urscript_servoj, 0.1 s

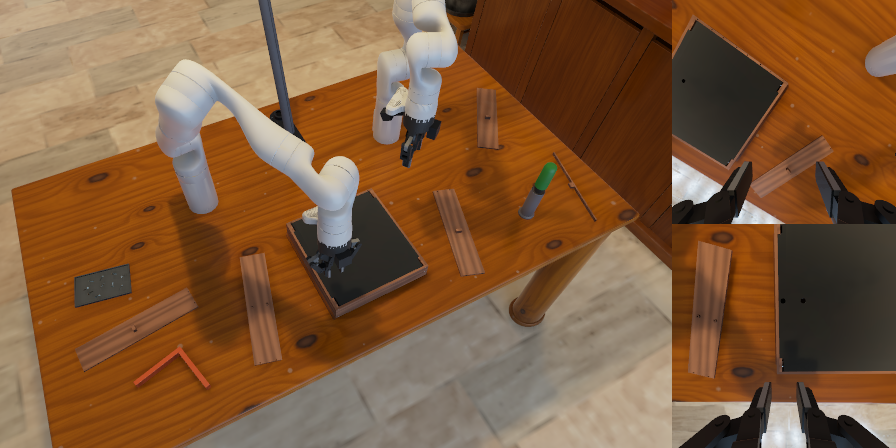R joints 6 40 -31 76 20 70 142, 553 -123 957, 0 0 -100, -1 100 0, 27. L joints 10 8 -15 105 2 68 119, 377 195 1034, 0 0 -100, -58 81 0, 65. Camera 1078 -391 1966, -51 27 -82, 45 89 1
servoj([0.1016, 0.6929, -0.5427, 1.3261, 0.3576, 1.2239, 2.4856]) # right
rq_move(174) # right
servoj([0.1725, 0.1418, -0.2614, 1.8257, 0.0431, 1.1825, 2.0703]) # left
rq_move(61) # left

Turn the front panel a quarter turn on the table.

servoj([0.1359, 0.8053, -0.5183, 1.2270, 0.3936, 1.2070, 2.4943]) # right
rq_move(193) # right
servoj([0.2036, 0.1397, -0.2548, 1.8633, 0.0418, 1.1463, 1.8704]) # left
rq_move(67) # left
